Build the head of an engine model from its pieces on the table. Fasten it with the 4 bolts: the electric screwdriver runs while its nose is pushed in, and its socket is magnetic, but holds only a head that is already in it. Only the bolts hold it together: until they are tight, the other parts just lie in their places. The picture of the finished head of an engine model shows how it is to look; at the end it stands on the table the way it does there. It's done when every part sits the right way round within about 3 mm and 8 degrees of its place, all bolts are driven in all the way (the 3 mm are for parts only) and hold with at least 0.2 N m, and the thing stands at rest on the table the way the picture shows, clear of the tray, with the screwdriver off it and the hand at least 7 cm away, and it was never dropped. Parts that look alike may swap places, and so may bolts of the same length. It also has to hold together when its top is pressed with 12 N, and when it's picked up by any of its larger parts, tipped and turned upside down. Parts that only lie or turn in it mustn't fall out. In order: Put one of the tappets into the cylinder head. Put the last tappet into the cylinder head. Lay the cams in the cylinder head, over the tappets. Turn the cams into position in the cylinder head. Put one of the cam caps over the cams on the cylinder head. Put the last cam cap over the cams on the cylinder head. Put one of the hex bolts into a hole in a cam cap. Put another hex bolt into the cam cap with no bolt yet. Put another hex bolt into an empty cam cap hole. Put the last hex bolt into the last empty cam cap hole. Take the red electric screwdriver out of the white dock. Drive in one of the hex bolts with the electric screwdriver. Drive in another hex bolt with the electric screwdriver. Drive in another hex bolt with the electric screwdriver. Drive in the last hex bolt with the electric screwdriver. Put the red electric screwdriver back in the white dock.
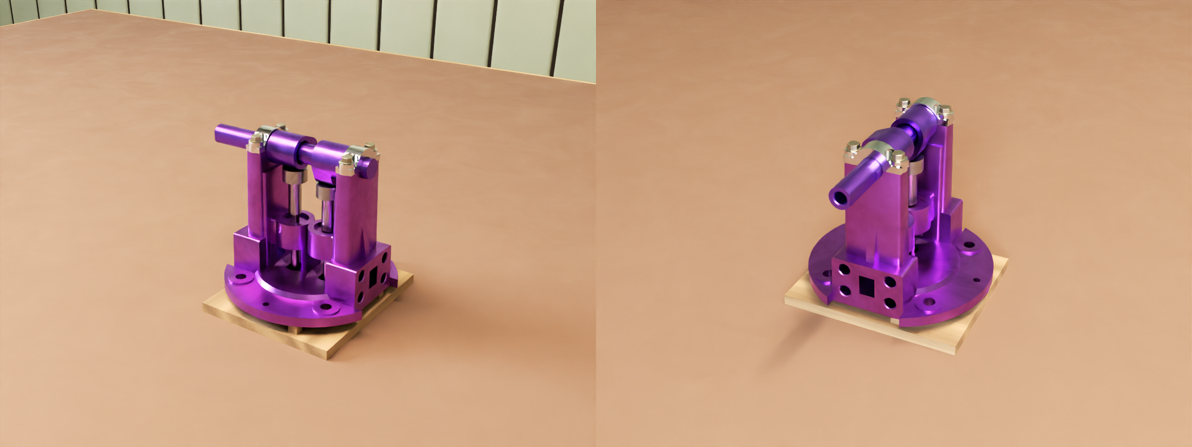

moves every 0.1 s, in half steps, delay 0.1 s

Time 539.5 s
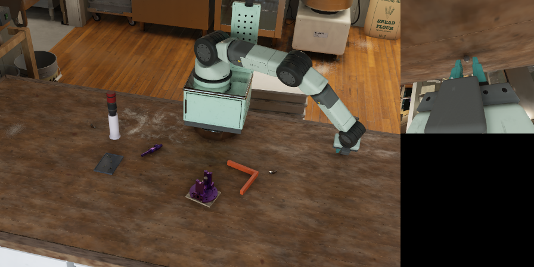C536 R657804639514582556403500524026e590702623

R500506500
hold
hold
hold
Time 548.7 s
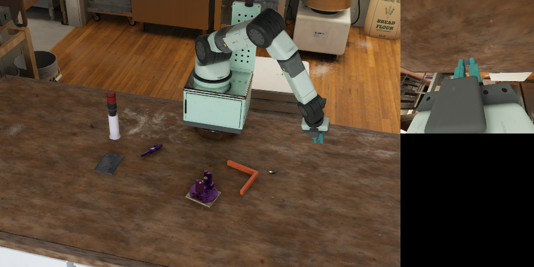C536 R622778622535590526410525537013e553657617

R410470452474512501500
R405480453473510502500
R401488452473512506500
R400494448471512508500
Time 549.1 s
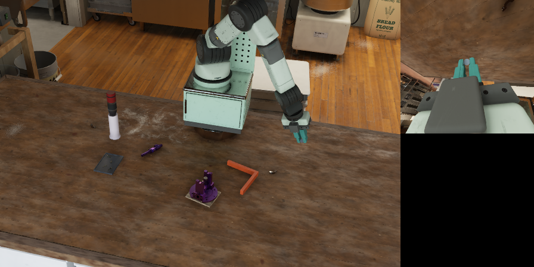C536 R602772612537593505414532539013e540646622

R399498444470512510500
R398500448470512512500
R400498450470514514500
R399500452472512514500
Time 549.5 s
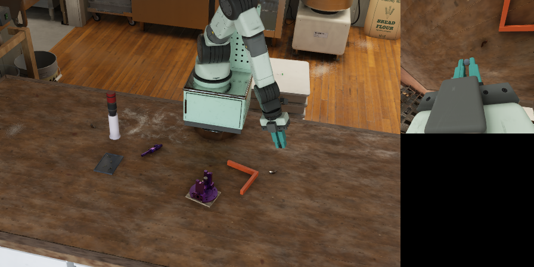C536 R580772600530594481415535539013e535641627

R397504454472512516500
R394506451473512521500
R396504450475512523500
R392502449476512527500
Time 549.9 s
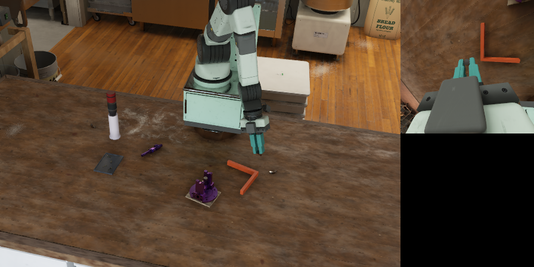C536 R558772590515591461414532540013e535640628

R392500451478512531500
R393502455479512536500
R395506458481514538500
R397508458483514536500
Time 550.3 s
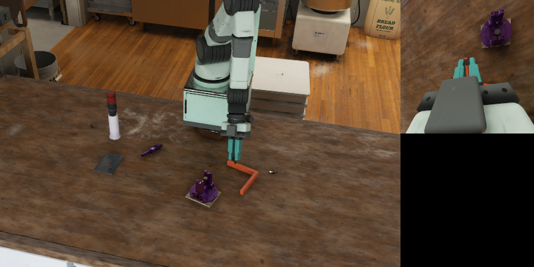C536 R535772580492584446412519543013e542644625

R399510458485512536500
R416518467488510531500
R439526476489506523500
R464532485492504513500e523552463
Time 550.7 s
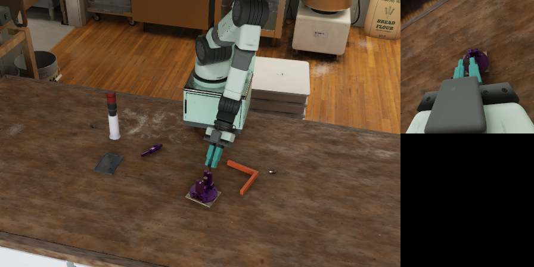C536 R517774573470575440413504549013e547651619

R485534492497502506500
R499524496
R500514498
R500506500
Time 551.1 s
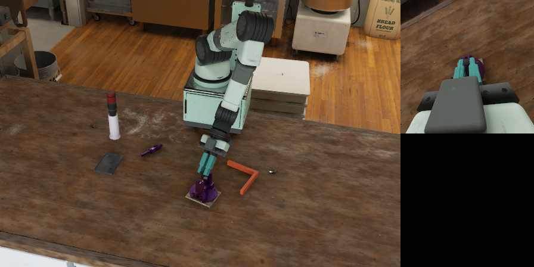C536 R512781570465570438413500550013e550660613

hold
hold
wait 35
R500502500
R502506500
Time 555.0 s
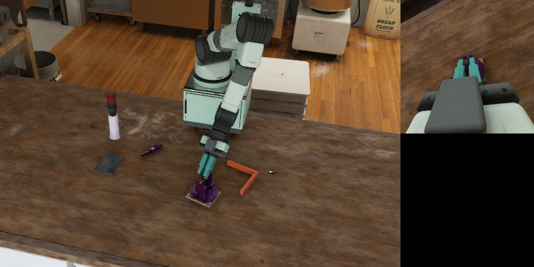C536 R512781570465571439413500550013e550661612

R502508498
hold
hold
R500500500
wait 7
R500502500
R500504500
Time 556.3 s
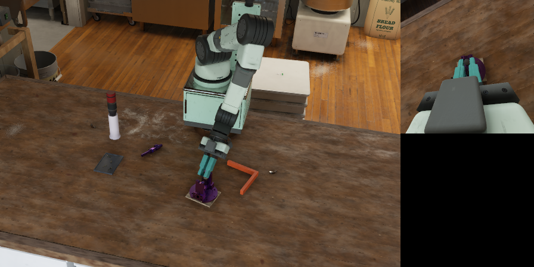C536 R512783570465571439413500550013e550662612

R500504500
R500504500
R500504500
R500504500
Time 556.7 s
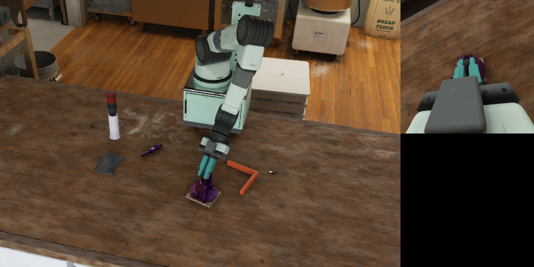C536 R512783570465571439413500550013e551663611

R500504500
R500504500
hold
R500502500
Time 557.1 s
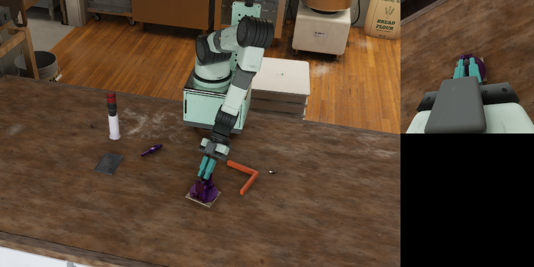C536 R512784570465571439413500550013e551663611

R500504500
R500504500
R500504500
hold
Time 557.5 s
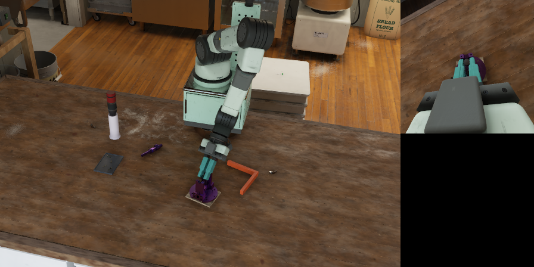C536 R512785570465571439413500550013e551664610

hold
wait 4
R500504500
R500510500
R500512500
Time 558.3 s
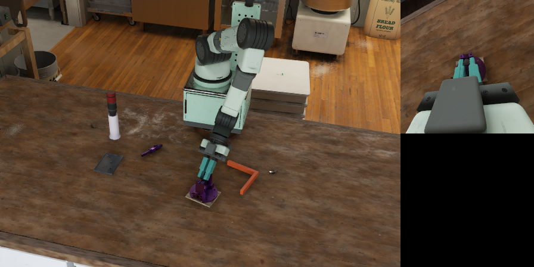C536 R512786570465571439413500550013e551665610

R500508500
R500504500
hold
hold
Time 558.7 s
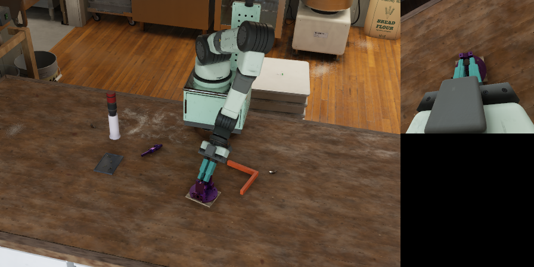C536 R512787570465571439413500550013e551666609

hold
Re474494495
hold
R500500500500500500515
R500500500500500500507
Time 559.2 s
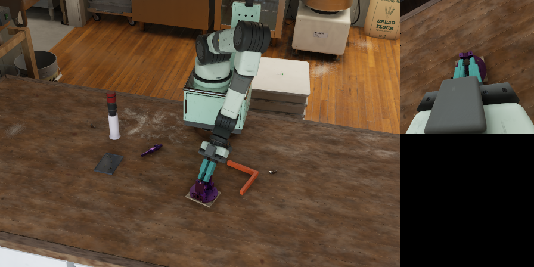C536 R512787570465571439413500550013e548666608

hold
hold
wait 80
R500498500
R502488502
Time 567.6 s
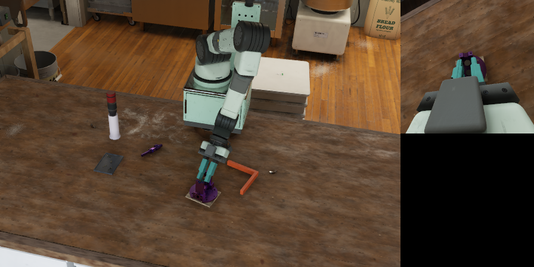C536 R512787570465571439413500550020e548666608

R501474504
R495460507504502499500
R483448510508504497500
R460444527515508494500
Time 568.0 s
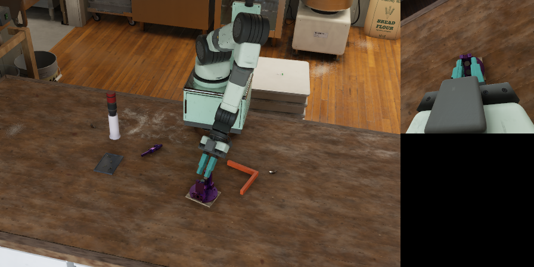C536 R511779572465573441414500551020e545657614

R437446548521510491500
R424448558526512487500
R419454562528514486505
R419464566528514484500
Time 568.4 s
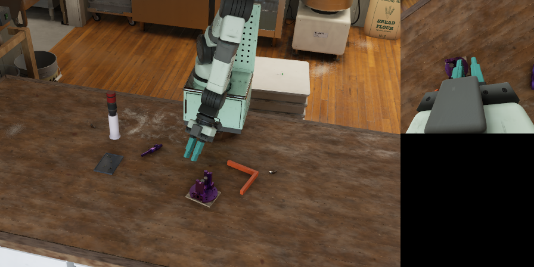C536 R498769581466583455418498557020e535644622

R419476566526512483500
R417486565524512483500
R417496564523512481500
R422514568523510481500
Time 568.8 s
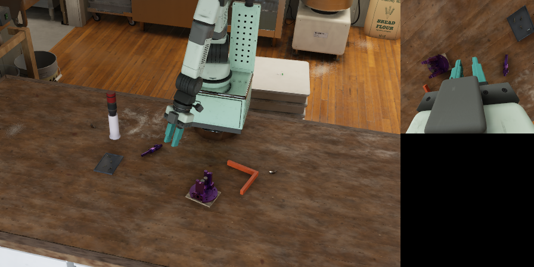C536 R478765597476594477424497565025e512634635

R428530571520508483500
R434548572519508482503
R441560567514508484500
R452570560512508485496
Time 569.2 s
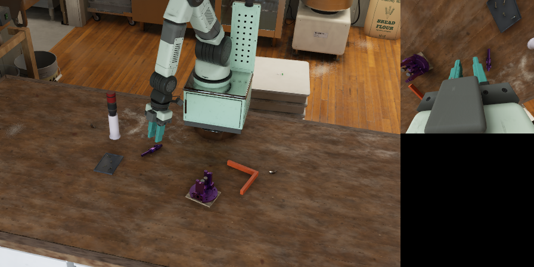C536 R464774612488599491427497569028e490639636

R456576561510506485500
R462574557510506487500
R467570552508504489500
R474566541505504493500
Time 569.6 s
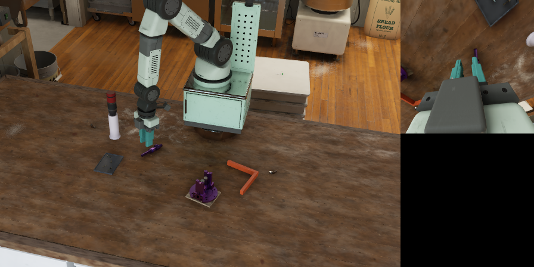C536 R456790624497600499430499571024e470652635

R484558526505502495500
R492548513
R499538506
R502522502
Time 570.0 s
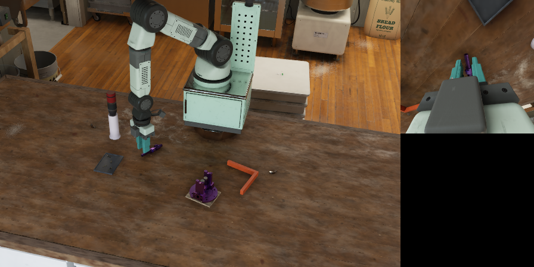C536 R453801628500600501431499572024e462661634

R502510500
R500504500
hold
hold
